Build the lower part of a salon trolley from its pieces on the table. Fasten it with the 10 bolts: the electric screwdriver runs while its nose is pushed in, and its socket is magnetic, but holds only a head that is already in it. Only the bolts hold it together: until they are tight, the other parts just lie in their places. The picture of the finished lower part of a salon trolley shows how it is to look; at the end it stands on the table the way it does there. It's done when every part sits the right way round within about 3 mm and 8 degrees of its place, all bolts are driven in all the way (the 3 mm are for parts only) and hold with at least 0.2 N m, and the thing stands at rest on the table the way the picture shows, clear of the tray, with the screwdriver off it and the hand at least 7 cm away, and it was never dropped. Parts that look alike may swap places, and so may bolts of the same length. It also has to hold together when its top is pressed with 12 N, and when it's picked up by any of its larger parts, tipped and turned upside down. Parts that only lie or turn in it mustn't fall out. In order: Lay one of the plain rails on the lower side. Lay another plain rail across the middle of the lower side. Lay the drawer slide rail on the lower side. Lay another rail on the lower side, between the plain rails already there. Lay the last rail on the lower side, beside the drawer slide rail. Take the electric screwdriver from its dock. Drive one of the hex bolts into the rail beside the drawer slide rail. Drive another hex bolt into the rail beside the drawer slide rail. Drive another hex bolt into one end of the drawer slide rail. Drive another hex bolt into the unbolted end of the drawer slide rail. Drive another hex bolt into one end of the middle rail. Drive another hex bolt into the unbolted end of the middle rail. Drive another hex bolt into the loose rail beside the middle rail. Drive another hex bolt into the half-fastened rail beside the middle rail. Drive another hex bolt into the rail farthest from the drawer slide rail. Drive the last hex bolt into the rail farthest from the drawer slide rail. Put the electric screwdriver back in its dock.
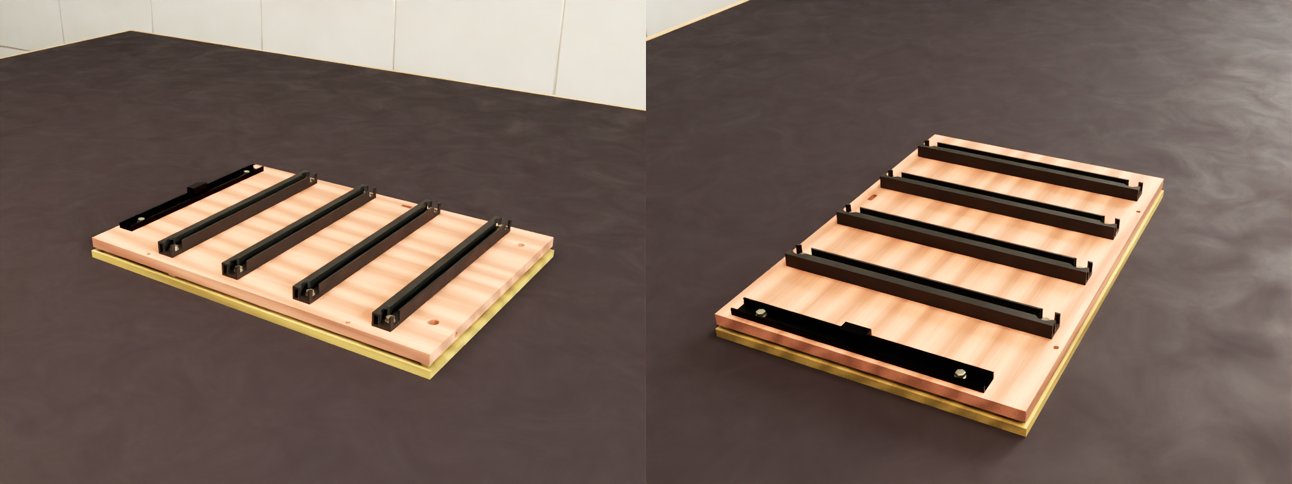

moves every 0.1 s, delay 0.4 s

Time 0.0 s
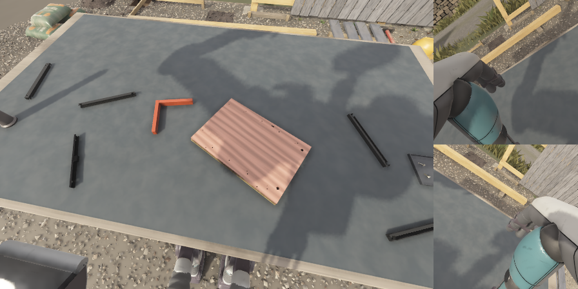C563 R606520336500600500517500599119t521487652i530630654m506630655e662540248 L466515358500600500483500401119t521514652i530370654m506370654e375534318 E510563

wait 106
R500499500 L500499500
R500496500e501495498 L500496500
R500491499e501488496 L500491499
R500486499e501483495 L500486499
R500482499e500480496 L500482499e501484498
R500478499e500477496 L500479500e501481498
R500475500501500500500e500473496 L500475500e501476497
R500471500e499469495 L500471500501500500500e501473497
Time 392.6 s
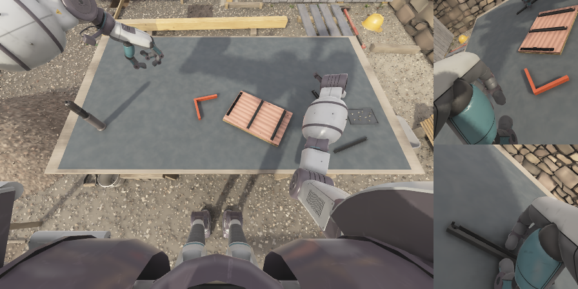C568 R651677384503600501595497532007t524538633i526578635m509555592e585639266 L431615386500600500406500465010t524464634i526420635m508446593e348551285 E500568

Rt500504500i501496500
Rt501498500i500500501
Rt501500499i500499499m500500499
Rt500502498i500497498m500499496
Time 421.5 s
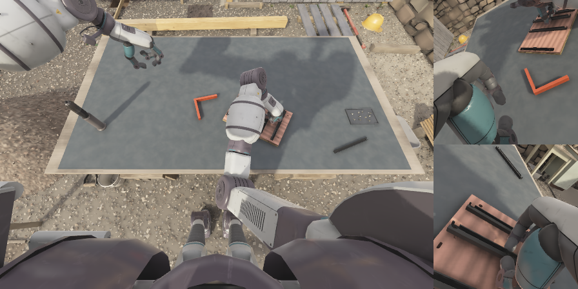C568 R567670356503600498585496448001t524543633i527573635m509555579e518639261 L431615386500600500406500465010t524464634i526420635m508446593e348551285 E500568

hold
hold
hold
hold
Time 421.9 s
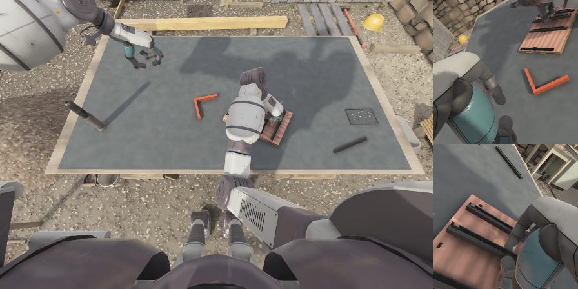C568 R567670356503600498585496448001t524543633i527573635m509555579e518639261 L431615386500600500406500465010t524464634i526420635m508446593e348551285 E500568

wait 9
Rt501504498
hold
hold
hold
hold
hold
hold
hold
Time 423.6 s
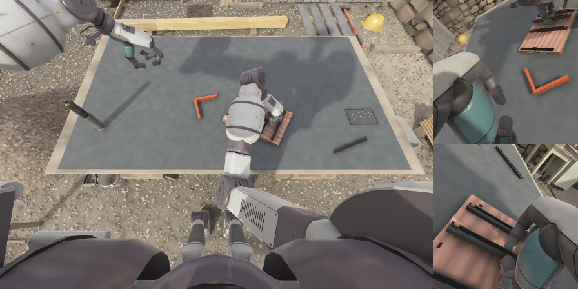C568 R567670356503600498585496448001t524543633i527573635m509555579e518639261 L431615386500600500406500465010t524464634i526420635m508446593e348551285 E500568

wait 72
R500501500500501500500e503501500
R499503500501501500500
R499504500501501500500e503502497
R499504499501502500500
R500504500501502500500e504502498
R500503500
R500502500
R500502500
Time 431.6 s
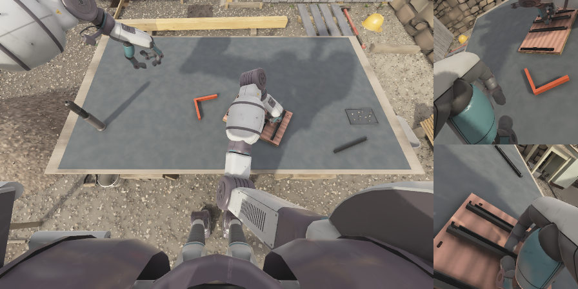C568 R567671355503600499584497447001t524543633i527573635m509555579e519639260 L431615386500600500406500465010t524464634i526420635m508446593e348551285 E500568

hold
hold
hold
hold
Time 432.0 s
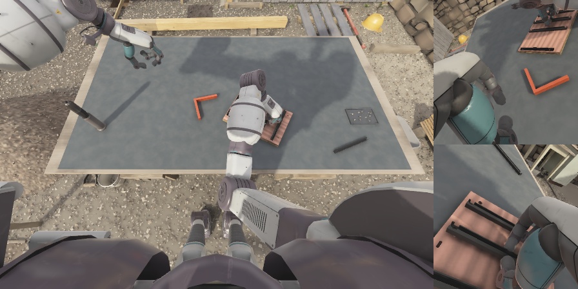C568 R567672355503600499584497445001t524543633i527573635m509555579e520640260 L431615386500600500406500465010t524464634i526420635m508446593e348551285 E500568

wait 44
Rt501503499
hold
hold
hold
hold
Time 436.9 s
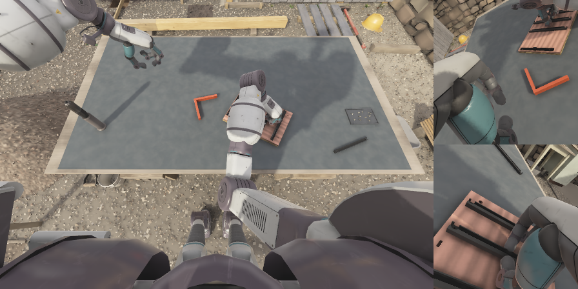C568 R567672355503600499584497445001t524543633i527573635m509555579e520640260 L431615386500600500406500465010t524464634i526420635m508446593e348551285 E500568

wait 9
Rt500504499
hold
hold
hold
hold
hold
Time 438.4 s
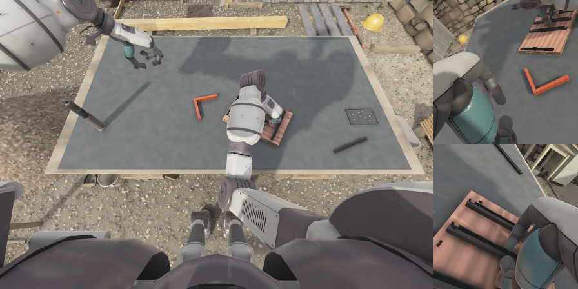C568 R567672355503600499584497445001t524543633i527573635m509555579e520640260 L431615386500600500406500465010t524464634i526420635m508446593e348551285 E500568

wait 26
Rt501504498
hold
hold
Rt500502499i500497499
Rt500501500i500499500
Rt500499500i500501500
hold
Rt500499500i500501500
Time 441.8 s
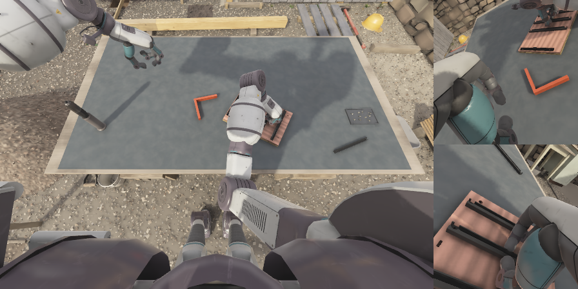C568 R567672355503600499584497445001t524543633i527573635m509555579e520640260 L431615386500600500406500465010t524464634i526420635m508446593e348551285 E500568

Rt500499500i500501500
Rt500497500i500502500
Rt500498500
Rm500499503
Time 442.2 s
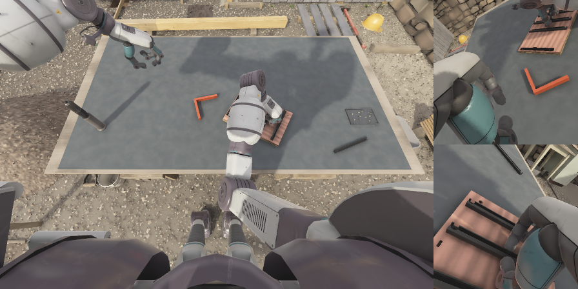C568 R567672355503600499584497445003t524541633i527574635m509555579e520640260 L431615386500600500406500465010t524464634i526420635m508446593e348551285 E500568

Rm500500507
Ri499501500m500500507
Rm500500508
Ri500501500m500500507
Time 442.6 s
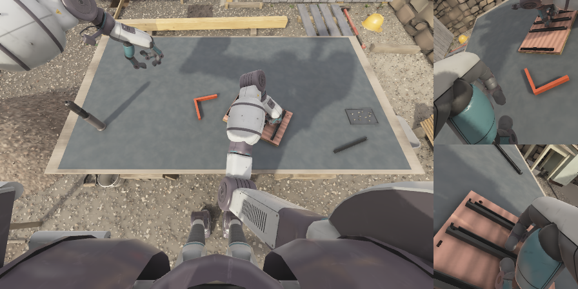C568 R567672355503600499584497445006t524539633i527576635m509555579e520640260 L431615386500600500406500465010t524464634i526420635m508446593e348551285 E500568

Rm500500505
Rm500500503
hold
hold
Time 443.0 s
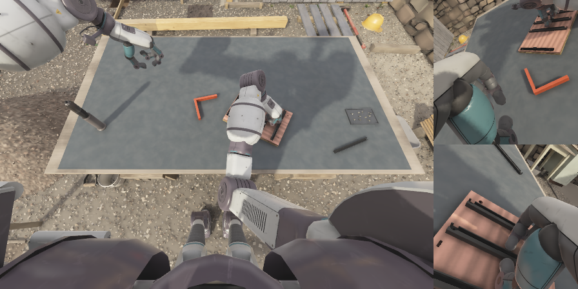C568 R567672355503600499584497445006t524539633i526577635m509555588e520640260 L431615386500600500406500465010t524464634i526420635m508446593e348551285 E500568

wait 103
R500497500
R500493500t501499500i500501500
R501487500501499500500e494497502
R503483500500497500500t500499500
R508482498500494500500
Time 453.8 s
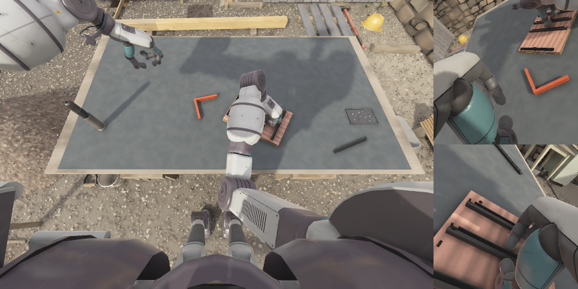C568 R567672355503600499584497445006t524539633i526578635m509554593e520640260 L431615386500600500406500465010t524464634i526420635m508446593e348551285 E500568

R514485495500491500500
R520490492500486500500e528514483
R525493492500483500500e543518478
R528495491500482500500e551517476
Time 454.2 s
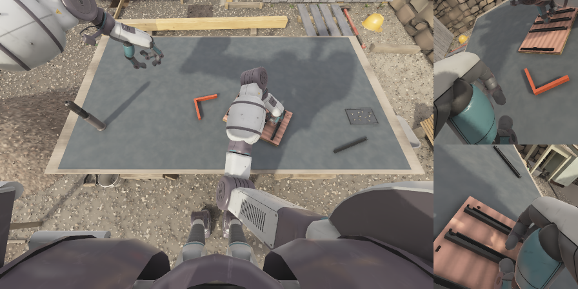C568 R568666356503600500585498448008t524538633i526578635m509554593e519640260 L431615386500600500406500465010t524464634i526420635m508446593e348551285 E500568

R528494493500482500500e554514477
R528494492500481500500e556511476
R529495491500481500500e551508475
R529495491500481501500e549505474
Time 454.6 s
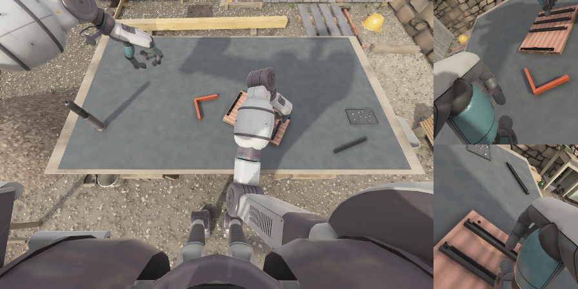C568 R575662353503600500593497464008t524538633i526578635m509554593e530644254 L431616386500600500406500465010t524464634i526420635m508446593e348551285 E500568

R528496491500481501500
R528497490501481500500e539501471
R527497490501482500500
R527498490500482500500
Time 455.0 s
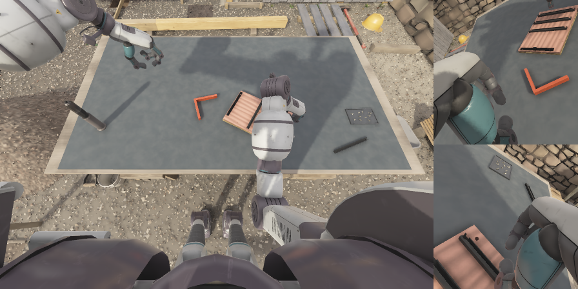C568 R588660349503600501600497494008t524538633i526579635m509554593e557649242 L431615386500600500406500465010t524464634i526420635m508446593e348551285 E500568

R527499490500481501500e526497471
R529499490501481501500
R530499491501482500500
R530499491501482500500
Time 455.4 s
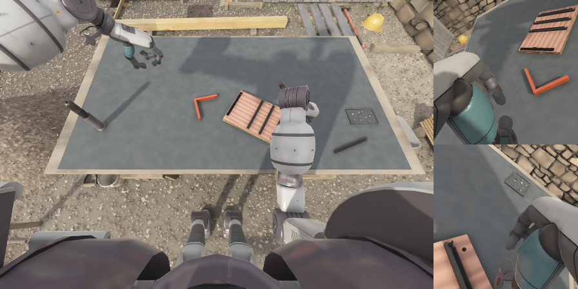C568 R600658345503600501597497522008t524538633i526579635m509554593e573649230 L431615386500600500406500465010t524464634i526420635m508446593e348551285 E500568

R528500492501481500500
R528500493501481500500
R528500492500482500500
R528499491501482501500
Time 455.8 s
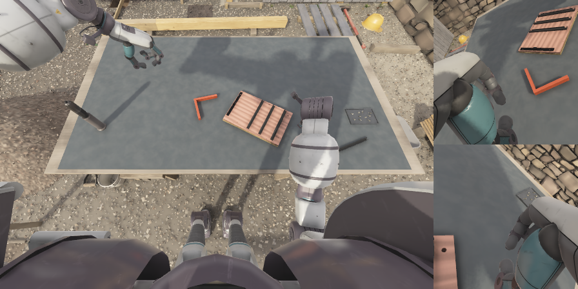C568 R612658342503600502588497548008t524538633i526579635m509554593e586646219 L431615386500600500406500465010t524464634i526420635m508446593e348551285 E500568

R527500489501481501500
R527500489501481501500
R527501490500482500500
R528501491500482500500
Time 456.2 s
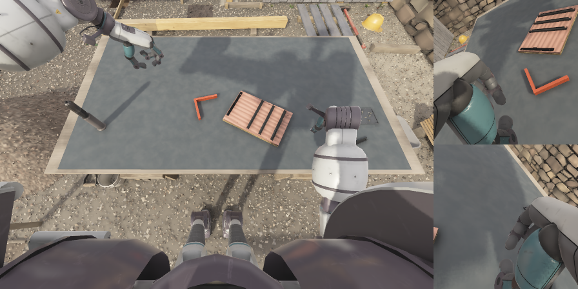C568 R624657338502600502571497570008t524538633i526579635m509554593e602640207 L431615386500600500406500465010t524464634i526420635m508446593e348551285 E500568

R528502491501482501500
R529502491501482501500
R529502491500481501500
R529501492500481501500
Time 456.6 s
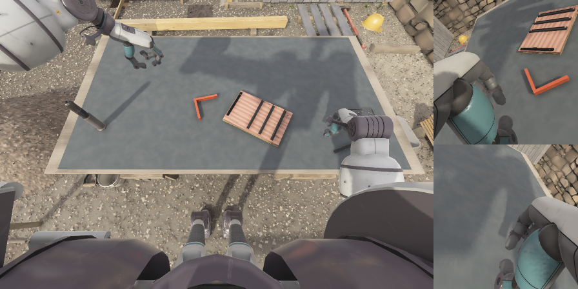C568 R634657334502600502548497587008t524538633i526579635m509554593e617629197 L431615386500600500406500465010t524464634i526420635m508446593e348551285 E500568

R528502492500482501500
R528502492500482501500
R528502492500482500500
R528502491501482500500
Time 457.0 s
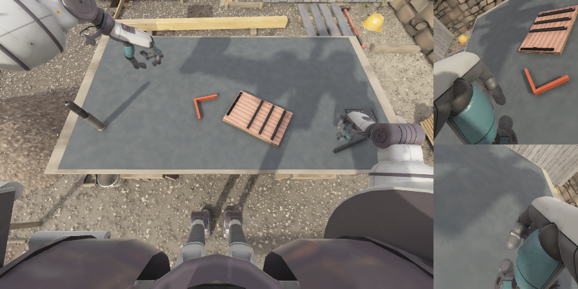C568 R645658331501600503526497597008t524538633i526579635m509554593e629619192 L431615386500600500406500465010t524464634i526420635m508446593e348551285 E500568

R528504491500482501500
R527505492500483501500
R525508494500485500500
R519514495500489500500
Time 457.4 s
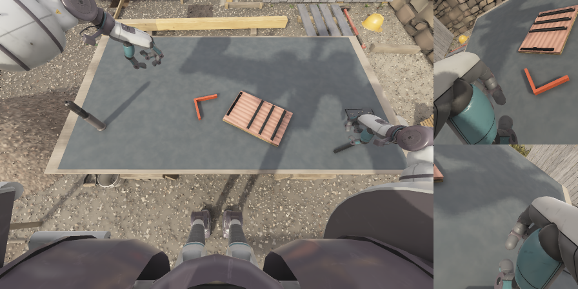C568 R657659328500600503495497600008t524538633i526579635m509554593e644602189 L431615386500600500406500465010t524464634i526420635m508446593e348551285 E500568

R512518497500493500500
R506520498e501502506
R502519499499499500500
R500514499
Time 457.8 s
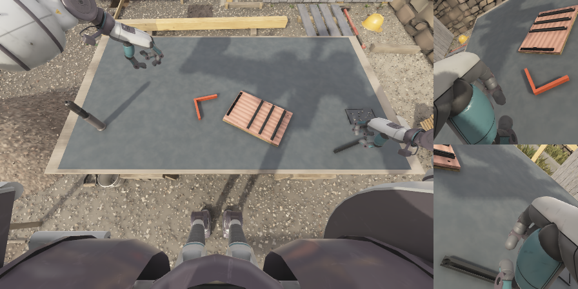C568 R667661325499600503473497596008t524538633i526579635m509554593e649597191 L431615386500600500406500465010t524464634i526420635m508446593e348551285 E500568

R500508500
R500504499
hold
hold
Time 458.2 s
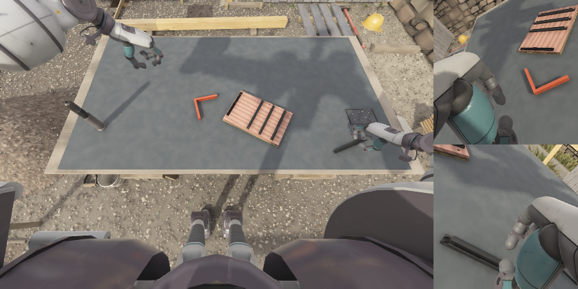C568 R671669324498600502467497594008t524538633i526579635m509554593e649598194 L431615386500600500406500465010t524464634i526420635m508446593e348551285 E500568

hold
hold
hold
hold
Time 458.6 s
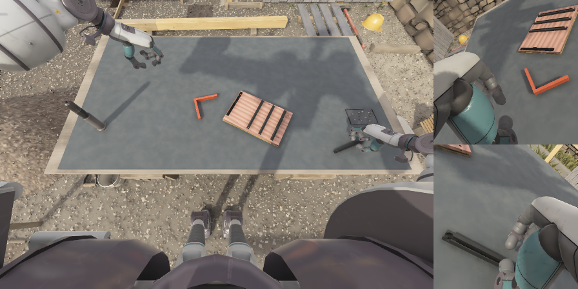C568 R671671324499600502467497594008t524538633i526579635m509554593e649598194 L431615386500600500406500465010t524464634i526420635m508446593e348551285 E500568

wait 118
R500501500
R499505499501500500500
R499508498
R499509498
R499508500
R499507500
R499506500
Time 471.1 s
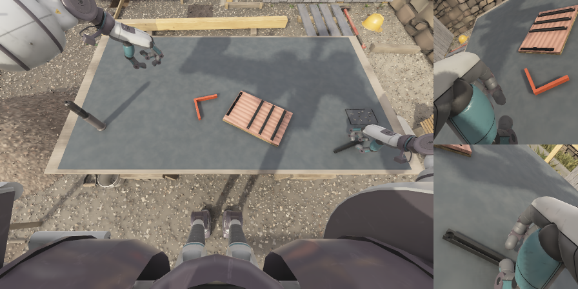C568 R670673323499600503467497594008t524538633i526579635m509554593e648599193 L431615386500600500406500465010t524464634i526420635m508446593e348551285 E500568

R500505500
R500503500
R500501500
R500501500t500501500
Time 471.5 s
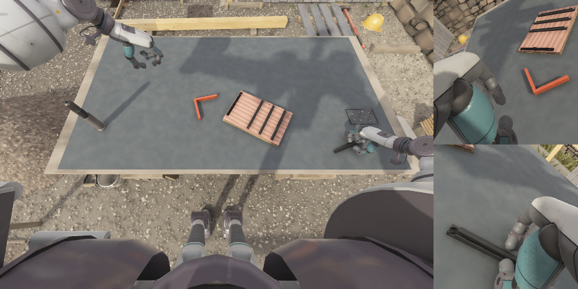C568 R670676323499600503467496594008t524538633i526579635m509554593e647601194 L431615386500600500406500465010t524464634i526420635m508446593e348551285 E500568

Rt500504500i500496500
Rt500505500i500495500
Ri500495500
Rt500503500i501495500
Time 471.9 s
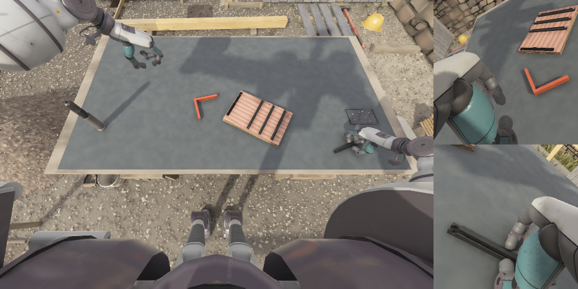C568 R670677323499600503467496594008t524538633i526579635m509554593e647601194 L431615386500600500406500465010t524464634i526420635m508446593e348551285 E500568

Rt500499500i500499500
Rt500501498i500498498m500500498
Rt501503497i501497497m500499496
Ri501497498
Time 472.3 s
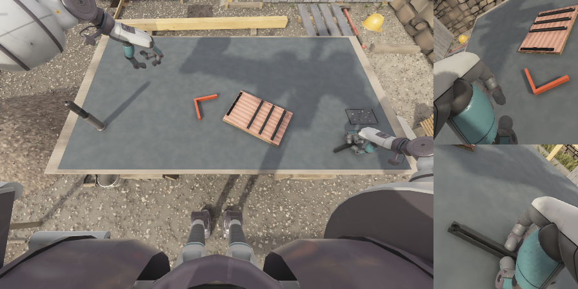C568 R670677323499600503467496594001t524542633i527574636m509554593e647601194 L431615386500600500406500465010t524464634i526420635m508446593e348551285 E500568

Rt501504499i501496499m500500496
Rm500500496
Ri500496499m500500496
Rt500504499m500500496
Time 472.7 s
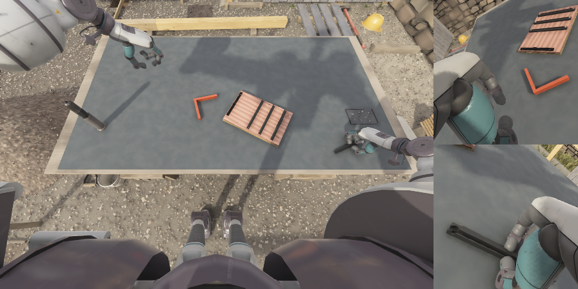C568 R670677323499600503467496594001t524542632i527573634m509554590e647601194 L431615386500600500406500465010t524464634i526420635m508446593e348551285 E500568

Rm500500496
Rt500505499m500500496
Ri501496498m500500497
Rm500501497
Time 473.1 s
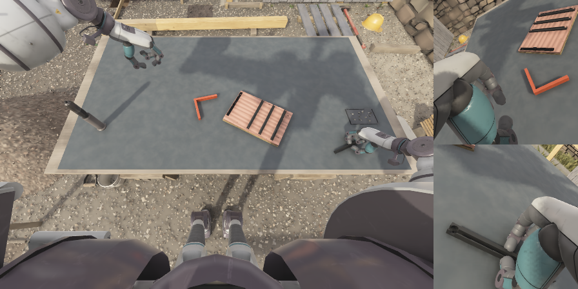C568 R670677323499600503467496594001t525542633i527573635m509554585e647601194 L431615386500600500406500465010t524464634i526420635m508446593e348551285 E500568

hold
Rm500502499
Rt501504498
hold
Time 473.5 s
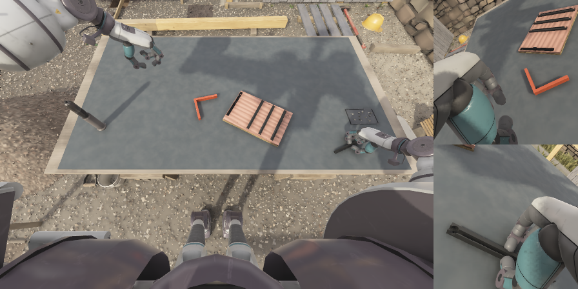C568 R670677323499600503467496594000t524543633i527573635m509554580e647601194 L431615386500600500406500465010t524464634i526420635m508446593e348551285 E500568

hold
hold
R500498500
R499495500
R499490500
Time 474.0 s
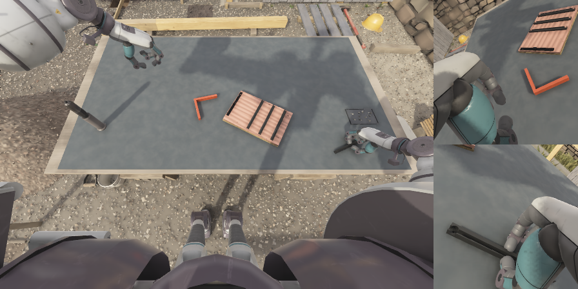C568 R670677323499600503467496594001t524543633i527573635m509556579e647601194 L431615386500600500406500465010t524464634i526420635m508446593e348551285 E500568

R501483499
R497478501
R488478505500499500500
R478481509500497500500
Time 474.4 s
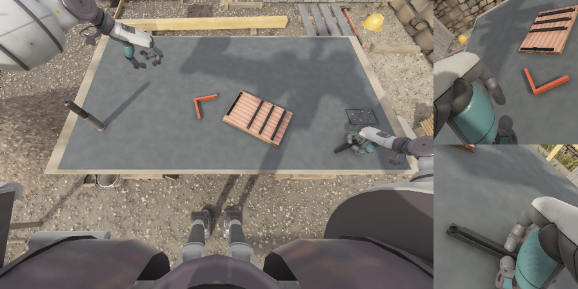C568 R670675323499600503467496594001t524543633i527573635m509556579e647601194 L431615386500600500406500465010t524464634i526420635m508446593e348551285 E500568

R467485513500495500500
R459488516500493500500
R455490518500493500500
R453491518500493501500
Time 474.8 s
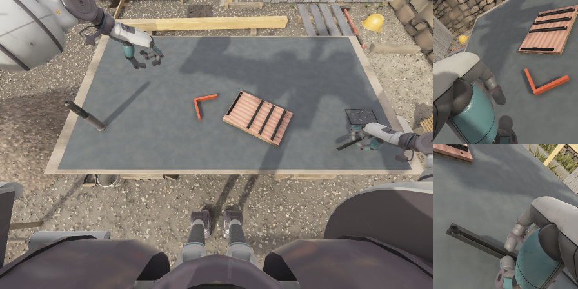C568 R665666325499600504465496594001t524543633i527573635m509556579e649597192 L431615386500600500406500465010t524464634i526420635m508446593e348551285 E500568

R452492517500492501500
R452492517500492501500
R452493518500493501500
R451495518500493501500
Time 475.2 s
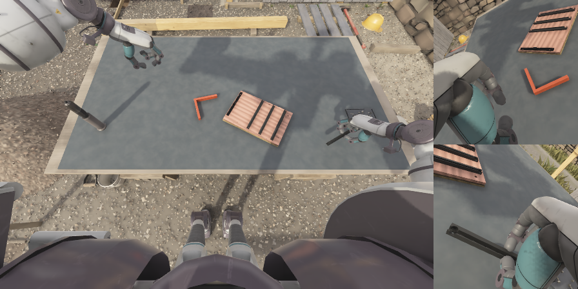C568 R646661332499600503456497590001t524543633i527573635m509556579e651597197 L431615386500600500406500465010t524464634i526420635m508446593e348551285 E500568

R451497519500492500500
R450498520501492501500
R450498521501493501500
R449497521500493501500e490517531
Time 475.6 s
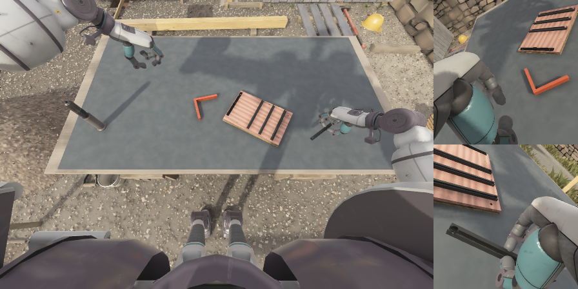C568 R626659339498600502447497585001t524543633i527573635m509556579e652598206 L431615386500600500406500465010t524464634i526420635m508446593e348551285 E500568

R450495521500493501500
R450496520501492501500
R450498518501492500500
R450499519500493500500
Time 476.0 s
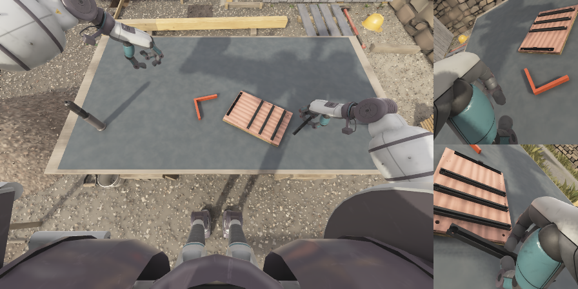C568 R607658347498600502439497579001t524543633i527573635m509556579e651602215 L431615386500600500406500465010t524464634i526420635m508446593e348551285 E500568

R451500520500493501500e477522535
R452501521500493501500
R450502519500492501500
R450501519501492500500
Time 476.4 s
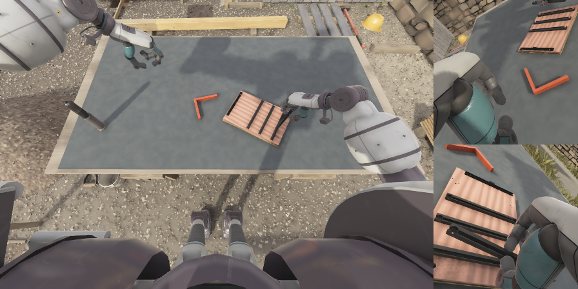C568 R583657356498600502429497571001t524543633i527573635m509556579e644611234 L431615386500600500406500465010t524464634i526420635m508446593e348551285 E500568

R450502519501493500500
R453503519500493500500
R455505519500493501500
R462509517501494501500e471512524
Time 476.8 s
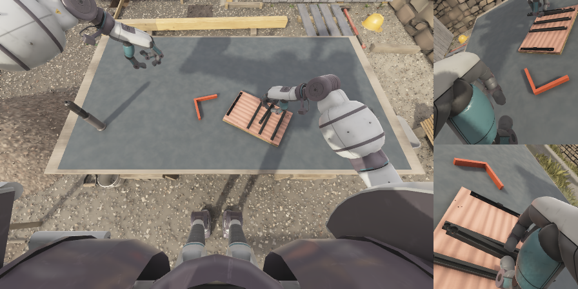C568 R564657363497600502423497563001t524543633i527573635m509556579e636617245 L431615386500600500406500465010t524464634i526420635m508446593e348551285 E500568

R473514511501496500500
R484517505
R493518501
R499516499
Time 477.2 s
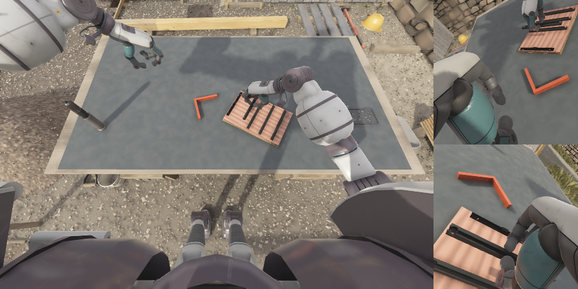C568 R542660372497600501416497554001t524543633i527573635m509556579e620624262 L431615386500600500406500465010t524464634i526420635m508446593e348551285 E500568

R502511499
R501506500
hold
Ri500496499
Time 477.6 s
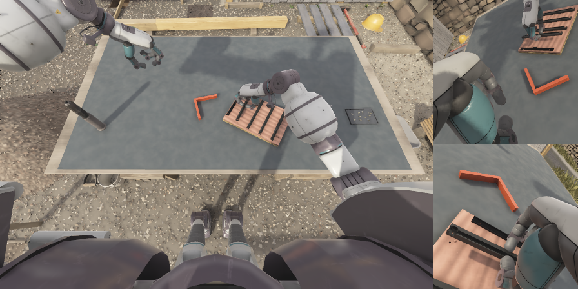C568 R538667373497600502415497553001t524543633i527573635m509556579e616627263 L431615386500600500406500465010t524464634i526420635m508446593e348551285 E500568

hold
hold
hold
hold
